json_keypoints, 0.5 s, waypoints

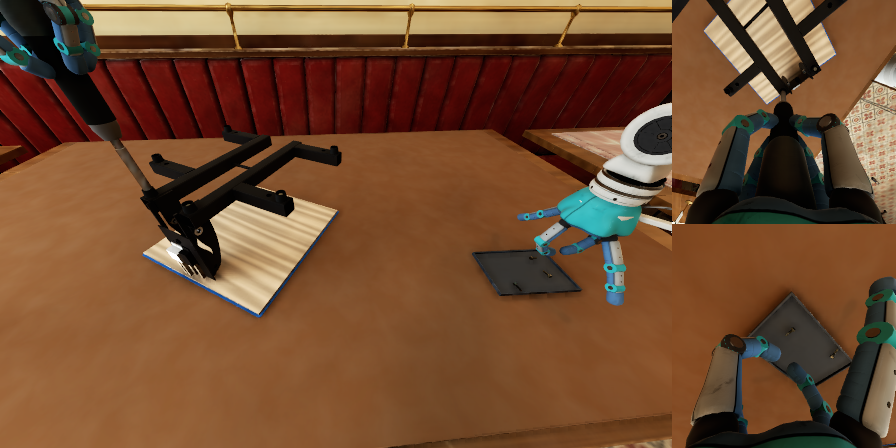R 496 -311 808, -1 1 -100, -28 96 1, 15, tips 0 -14 112, 96 0 108, 0 14 111, -92 0 112. L 377 354 1085, 2 -3 -100, -8 -100 3, 22, tips 0 17 122, 17 0 123, 0 -18 122, -18 0 123. Base. Head 12 42. Camera 158 17 1115, 73 16 -67, 21 -98 0
{"right": {"points": [496.3, -311.7, 928.3, 500.4, -327.7, 808.1, 490.7, -294.4, 808.4], "thumb": [0.0, -14.1, 111.7], "index": [95.9, 0.0, 108.4], "middle": [0.0, 13.9, 111.2], "ring": [-92.1, 0.0, 112.2]}, "left": {"points": [374.9, 358.4, 1205.4, 375.0, 333.6, 1086.1, 378.6, 375.2, 1084.8], "thumb": [0.0, 16.9, 122.3], "index": [17.5, 0.0, 122.8], "middle": [0.0, -18.3, 121.9], "ring": [-17.7, 0.0, 122.9]}, "base": [0.0, 0.0, 0.000], "head": [0.211, 0.733]}

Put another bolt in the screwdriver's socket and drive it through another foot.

{"right": {"points": [496.5, -311.5, 928.1, 500.6, -327.7, 808.0, 490.9, -294.2, 808.2], "thumb": [0.0, -14.0, 111.6], "index": [96.2, 0.0, 108.2], "middle": [0.0, 13.3, 110.8], "ring": [-96.1, 0.0, 108.4]}, "left": {"points": [374.9, 359.1, 1200.5, 375.5, 341.6, 1081.0, 377.8, 368.3, 1080.1], "thumb": [-1.0, -12.1, 101.3], "index": [-22.5, -3.0, 89.8], "middle": [-2.0, 22.2, 86.0], "ring": [24.3, -3.0, 86.9]}, "head": [0.213, 0.732]}
